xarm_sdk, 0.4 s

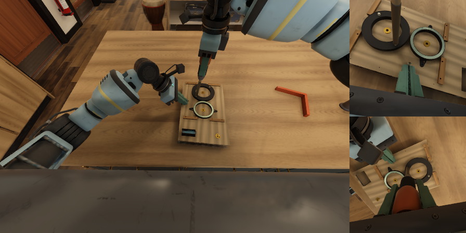R 568 -95 192, 0 1 -100, 97 -26 0, 37. L 532 -38 49, 0 -65 -76, -100 -1 0, 2. Base. Camera 202 1 473, 51 1 -86, 1 -100 0
right.set_servo_cartesian([567.9, -95.1, 192.3, -180.0, -0.8, 75.0])
right.set_gripper_position(284)
left.set_servo_cartesian([532.5, -37.6, 48.8, 179.8, -40.2, -89.5])
left.set_gripper_position(14)
base.move(0.0, 0.0, 0.0)

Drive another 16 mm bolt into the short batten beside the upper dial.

right.set_servo_cartesian([567.2, -95.1, 197.4, -179.9, -0.9, 75.0])
right.set_gripper_position(3)
left.set_servo_cartesian([532.4, -37.5, 45.9, 179.7, -40.0, -89.5])
left.set_gripper_position(0)
base.move(0.0, -0.2, 0.0)
